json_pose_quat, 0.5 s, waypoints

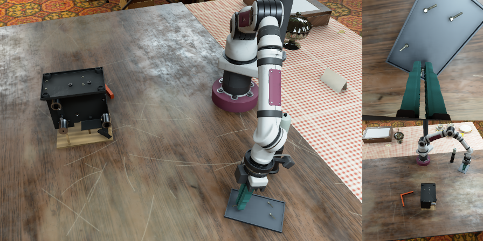R 457 167 27, 7 -12 -99, 84 55 0, 6. Camera 1024 250 795, -68 -31 -66, -42 91 1
{"arm": {"position": [0.457, 0.167, 0.027], "rotation": [0.061, 0.475, 0.877, -0.036], "gripper": 0.006}}

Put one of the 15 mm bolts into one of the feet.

{"arm": {"position": [0.458, 0.166, 0.035], "rotation": [0.061, 0.474, 0.878, -0.036], "gripper": 0.000}}
